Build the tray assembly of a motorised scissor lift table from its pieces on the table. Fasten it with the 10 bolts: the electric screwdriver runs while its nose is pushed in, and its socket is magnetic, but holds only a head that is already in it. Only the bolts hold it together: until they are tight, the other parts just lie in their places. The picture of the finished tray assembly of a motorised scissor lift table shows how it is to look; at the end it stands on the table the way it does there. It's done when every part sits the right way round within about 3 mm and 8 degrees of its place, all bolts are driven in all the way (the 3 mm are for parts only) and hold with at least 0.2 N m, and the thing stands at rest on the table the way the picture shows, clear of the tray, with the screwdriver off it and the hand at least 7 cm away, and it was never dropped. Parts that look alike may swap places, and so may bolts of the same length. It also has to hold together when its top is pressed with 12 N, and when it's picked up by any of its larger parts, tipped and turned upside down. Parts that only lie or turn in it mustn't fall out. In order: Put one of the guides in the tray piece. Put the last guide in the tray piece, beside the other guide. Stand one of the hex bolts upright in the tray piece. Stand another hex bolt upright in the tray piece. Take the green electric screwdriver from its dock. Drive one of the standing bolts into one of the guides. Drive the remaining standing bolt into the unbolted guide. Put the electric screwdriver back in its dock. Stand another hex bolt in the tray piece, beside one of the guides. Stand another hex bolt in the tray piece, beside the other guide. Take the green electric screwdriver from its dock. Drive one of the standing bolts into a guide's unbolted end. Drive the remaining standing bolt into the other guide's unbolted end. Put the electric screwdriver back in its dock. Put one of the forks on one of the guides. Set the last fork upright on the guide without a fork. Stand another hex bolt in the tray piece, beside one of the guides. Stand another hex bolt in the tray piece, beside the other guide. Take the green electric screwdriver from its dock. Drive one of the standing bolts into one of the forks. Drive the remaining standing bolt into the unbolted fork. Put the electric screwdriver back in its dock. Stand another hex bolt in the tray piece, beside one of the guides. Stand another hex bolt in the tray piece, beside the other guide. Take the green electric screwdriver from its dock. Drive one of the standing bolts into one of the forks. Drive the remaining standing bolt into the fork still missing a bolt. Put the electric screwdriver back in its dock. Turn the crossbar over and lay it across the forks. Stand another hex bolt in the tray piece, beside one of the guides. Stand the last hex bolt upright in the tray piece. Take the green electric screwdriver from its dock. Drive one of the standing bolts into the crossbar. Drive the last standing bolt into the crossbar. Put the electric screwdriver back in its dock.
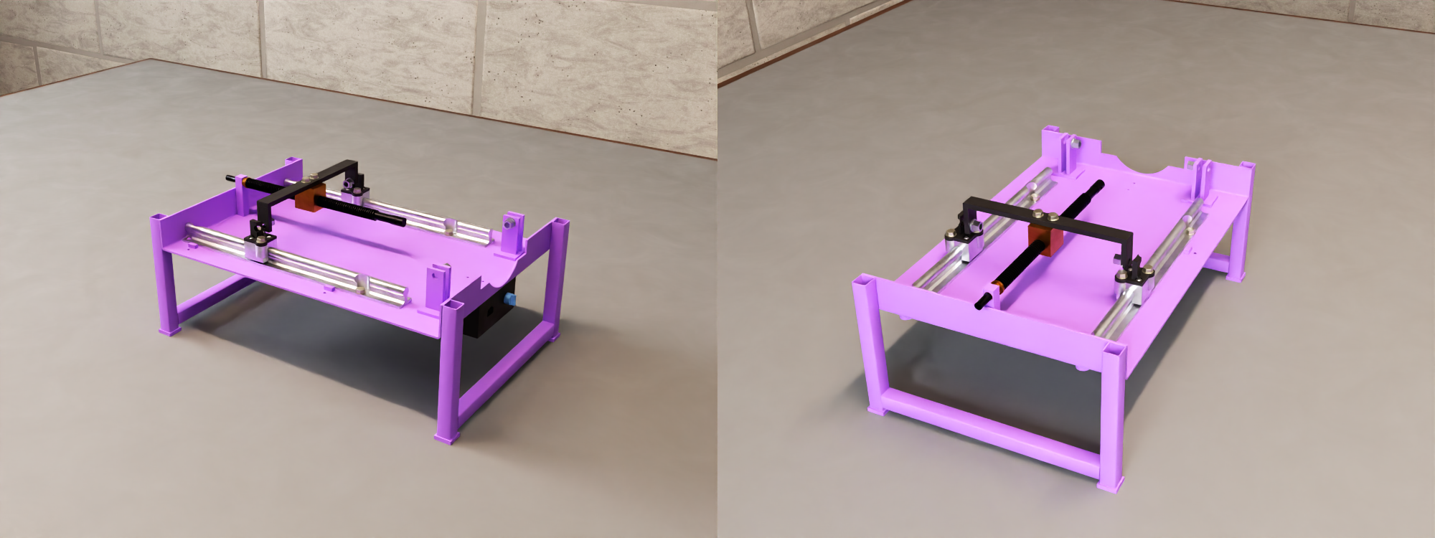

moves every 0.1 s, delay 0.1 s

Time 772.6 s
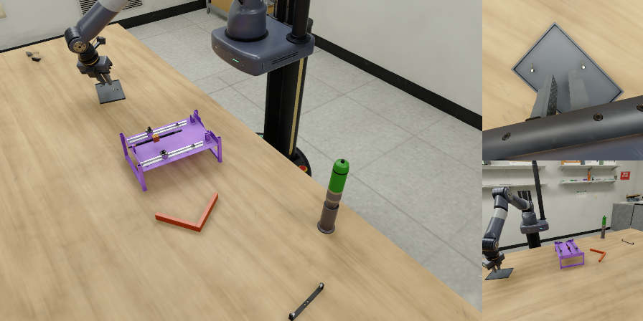C543 R373705585515592536598492479018e424593578

R484504516504515505500
R487503513503513504500
R491502509502509503500
R496502504
R499500501501501500500
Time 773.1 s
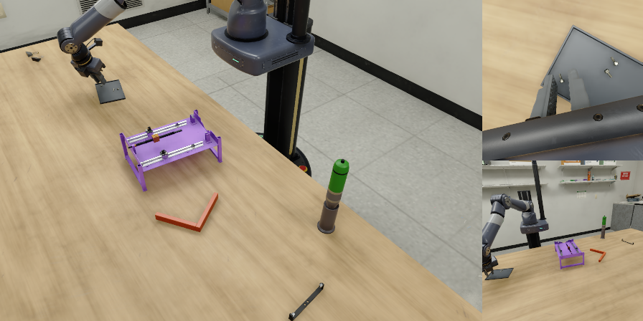C543 R366707591516591537592500460018e422600582

hold
hold
hold
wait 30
R501500501500499501500
R501501502500497501500
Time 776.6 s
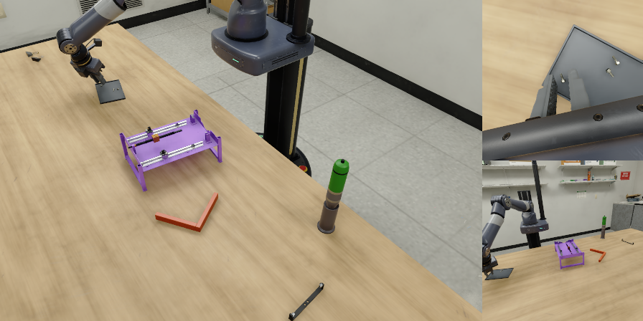C543 R366707591516591538592500460018e422601581

R501502502500495500493
R501504502499493500500
R500505502499494500500
R501504502500497500500
R501503501
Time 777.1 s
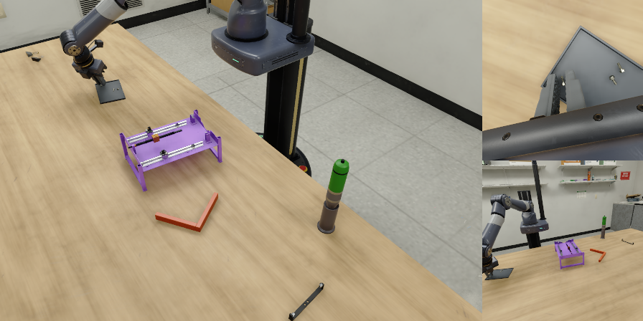C543 R366709592513591539595500469011e422601582

R501502501500499500500
hold
hold
R501499500500500500489
hold
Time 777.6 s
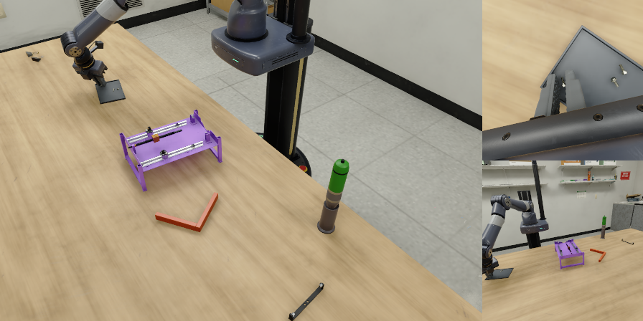C543 R366710592513591539595500470007e422601582

hold
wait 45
R500497500
R500494500
R501489500
R503487499500499500500
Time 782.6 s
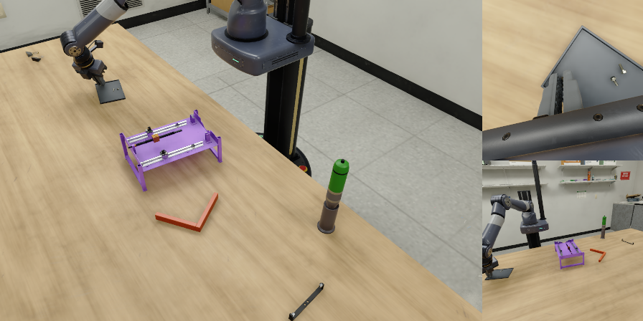C543 R366708592513591539595500470006e422599582

R507487494499496499500
R514488487498492498500
R520489481497489497500
R524489477497486495500
R527488474496484495500
